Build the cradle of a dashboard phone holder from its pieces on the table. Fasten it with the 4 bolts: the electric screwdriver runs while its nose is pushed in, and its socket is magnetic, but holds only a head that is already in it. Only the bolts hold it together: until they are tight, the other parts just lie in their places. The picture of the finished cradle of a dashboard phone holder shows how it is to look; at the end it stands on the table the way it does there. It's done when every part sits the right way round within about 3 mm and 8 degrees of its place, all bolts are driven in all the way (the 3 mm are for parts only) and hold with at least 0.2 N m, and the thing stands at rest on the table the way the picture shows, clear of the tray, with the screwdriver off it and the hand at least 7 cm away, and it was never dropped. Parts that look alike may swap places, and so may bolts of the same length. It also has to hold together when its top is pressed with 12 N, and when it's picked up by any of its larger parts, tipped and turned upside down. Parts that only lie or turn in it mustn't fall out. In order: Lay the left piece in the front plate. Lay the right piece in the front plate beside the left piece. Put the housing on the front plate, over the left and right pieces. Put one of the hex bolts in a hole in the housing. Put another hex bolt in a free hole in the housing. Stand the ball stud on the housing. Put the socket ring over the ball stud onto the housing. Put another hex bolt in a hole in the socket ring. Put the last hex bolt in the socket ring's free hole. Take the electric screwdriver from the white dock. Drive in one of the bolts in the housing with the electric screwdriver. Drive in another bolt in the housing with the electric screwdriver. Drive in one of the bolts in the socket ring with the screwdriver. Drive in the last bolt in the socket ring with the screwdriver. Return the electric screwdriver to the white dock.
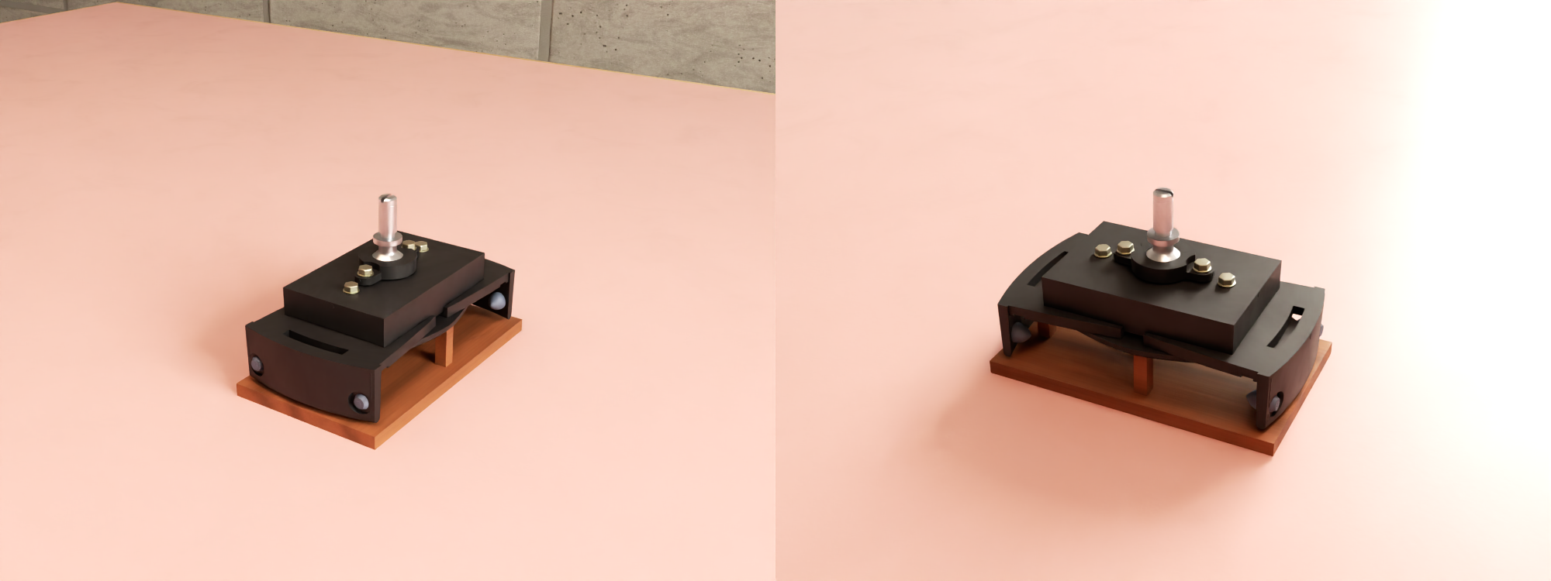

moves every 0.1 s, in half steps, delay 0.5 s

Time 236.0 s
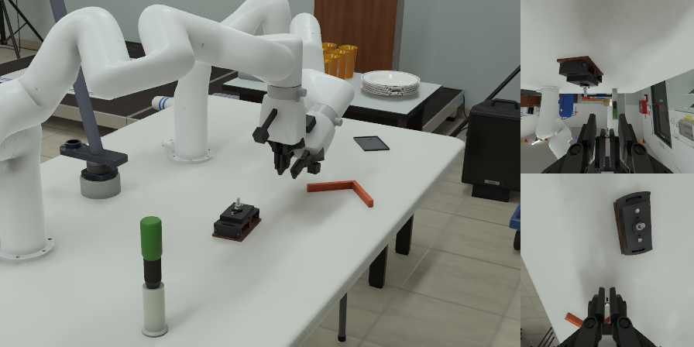C523 R510663660500600501416500554006e423584600 L515670666452547426584500445030e506606803

R421536451502496504500 L542512587533492510500
R428534458503496503500 L545514590536492510500e465452494
R442540464500496503500 L545518595538490511500
R460540476 L546516594538488508500
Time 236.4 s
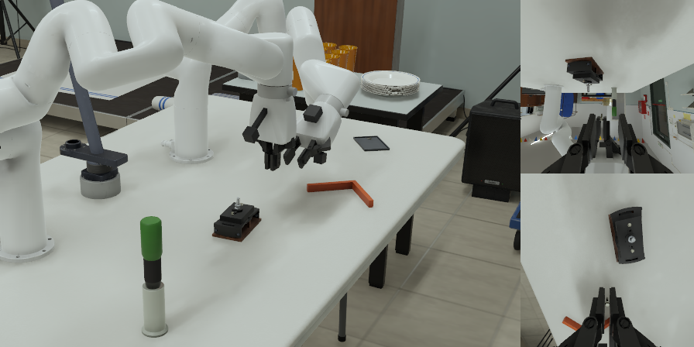C523 R502664655500600500415500553006e414578594 L520666676452549427585503447029e499602809

R479532490 L546518591538488508500
R493524496 L548516592539488507500
L546516594537488505500e488468474
L542516590537486505500
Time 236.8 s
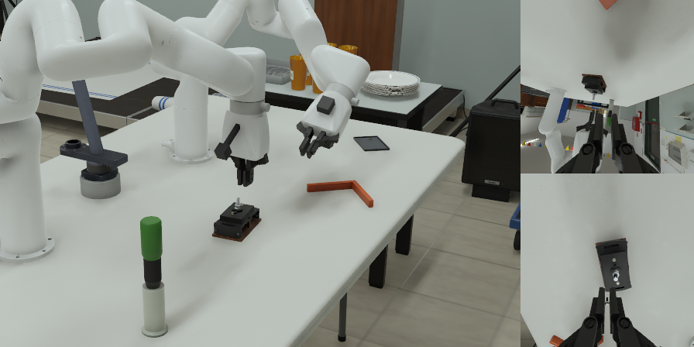C523 R487671645498600501414498551006e404574588 L529668694453561437587520455010e491592809

R500500500 L544516594539484504500
L543514591537486502500
R500500500 L545514590536486501500
L548514592536484501500
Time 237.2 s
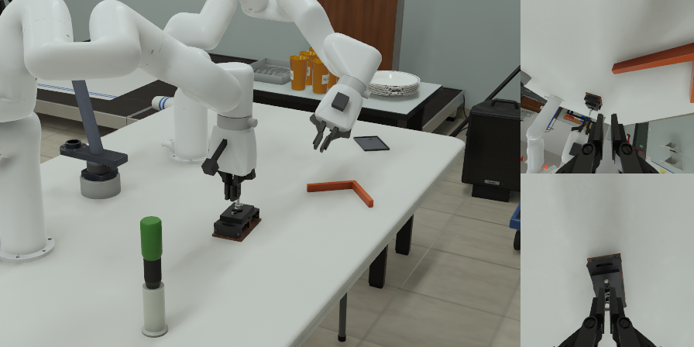C523 R483677643498600501413498550006e403574588 L537671710454572448589533468010e488586805

L547512590537482500500
L546516591537482500500
L546516591535484498500
L545518593535484496500
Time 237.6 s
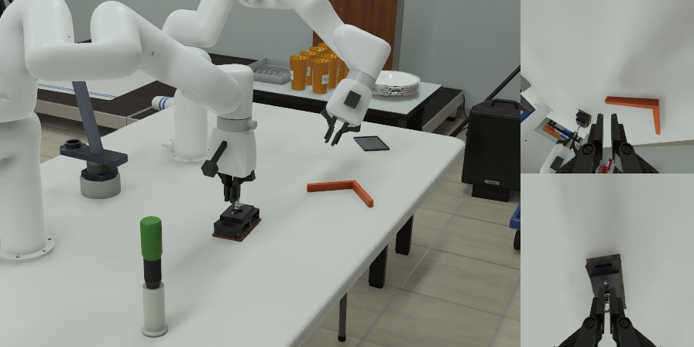C523 R483677643498600501413498550006e403574588 L546674731457583465590542489010e486580799

L546518591535482496500
L545516590534482494500
L546516591535482493500
L545516593535482493500
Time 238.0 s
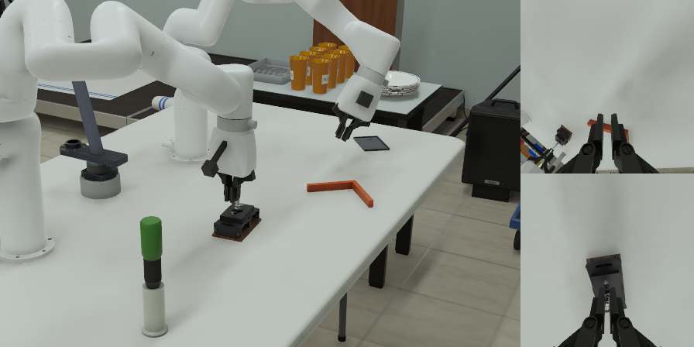C523 R483677643498600501413498550006e403574588 L556677750460590481590542511010e488579795

L545514590533482491500
L545514593535480490500
L545512590534482487500
L541516582532484487500
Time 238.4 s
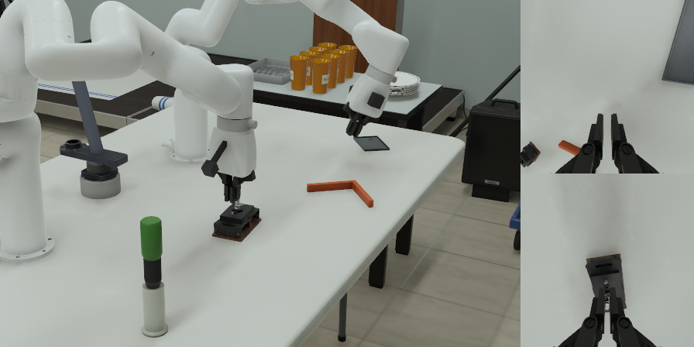C523 R483677643498600501413498550006e403574588 L564680767464593496589536529010e491581794

L536518578527484489500
L529516561523488491500e519516493
L522510542516492493500
L513504524510496495500
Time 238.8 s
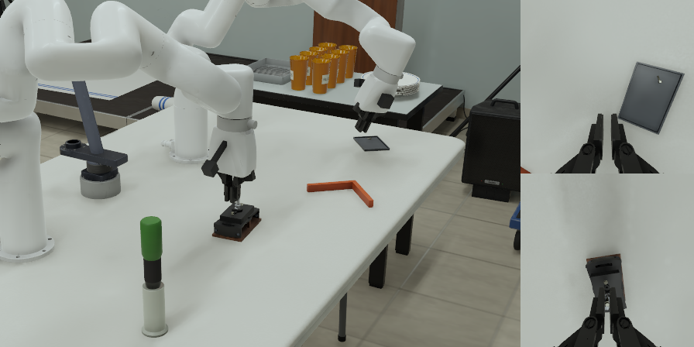C523 R483677643498600501413498550006e403574588 L574683788469594516584519551010e496585793

L505502510
hold
L501500498
hold
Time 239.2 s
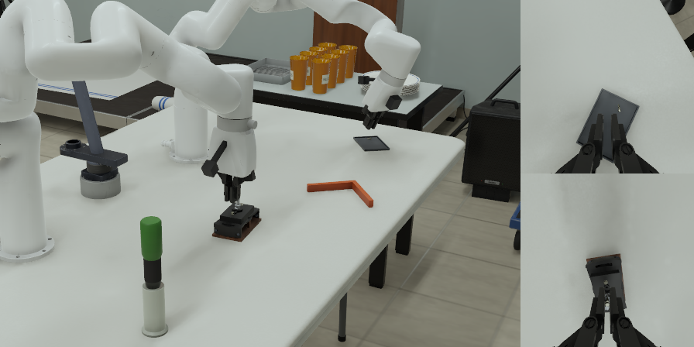C523 R483677643498600501413498550006e403574588 L580686802472592529579506561010e499588793

hold
hold
L500500500
hold
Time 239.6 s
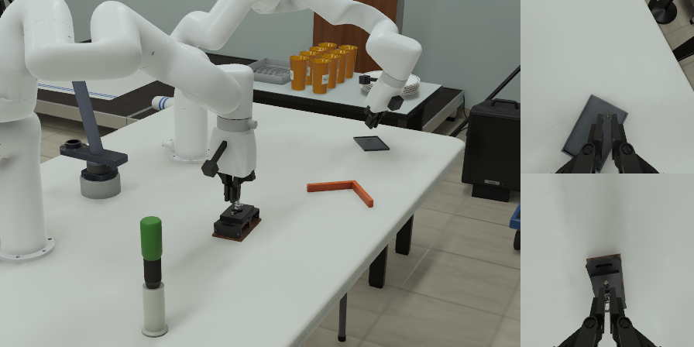C523 R483677643498600501413498550006e403574588 L582687805473591532578501562010e500588792

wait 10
R500508500
R498518499
R498526499
R498526499
R498518499
R497508500
hold
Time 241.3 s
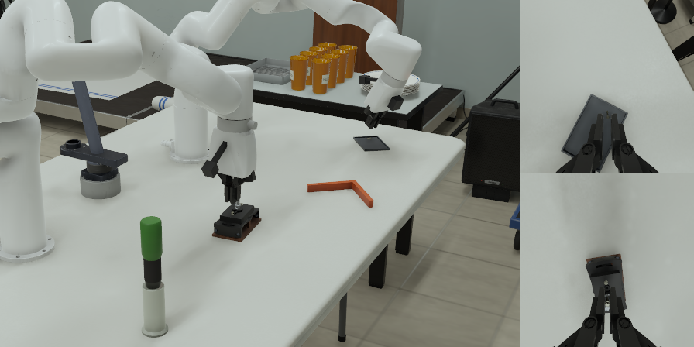C523 R483679643497600501413497550006e404575588 L582687805473591532578501562010e500588792

hold
hold
R503500500
R503504500
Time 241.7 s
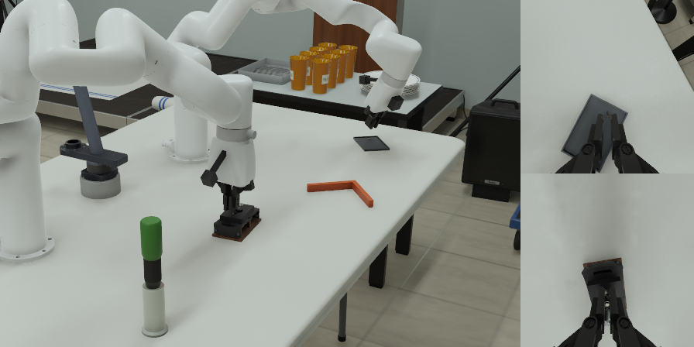C523 R483683643498600501413498550006e406576588 L582687805473591532578501562010e500588792

R503504500
R502504501
R502502501
R500504500
R501504498
hold
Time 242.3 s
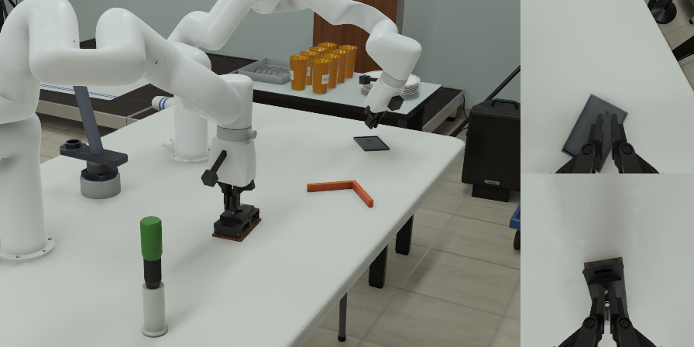C523 R483683643498600501413498550006e406576588 L582687805473591532578501562010e500588792

hold
hold
R500502500
R500506500
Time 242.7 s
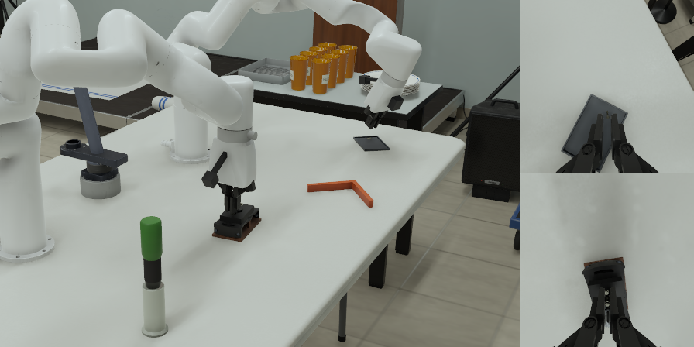C523 R483684643498600501413498550006e407576588 L582687805473591532578501562010e500588792

R500506500
hold
R500500500
hold
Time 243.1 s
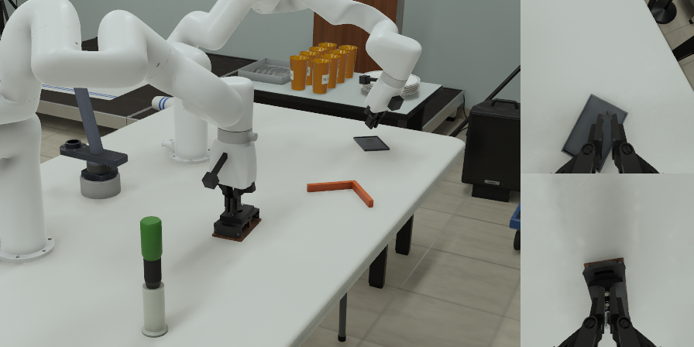C523 R483684643498600501413498550006e407576588 L582687805473591532578501562010e500588792

hold
hold
hold
hold
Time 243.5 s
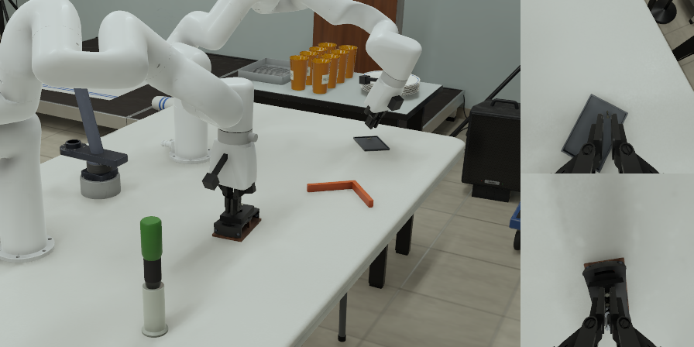C523 R483685643498600501413498550006e407577588 L582687805473591532578501562010e500588792

hold
hold
hold
hold
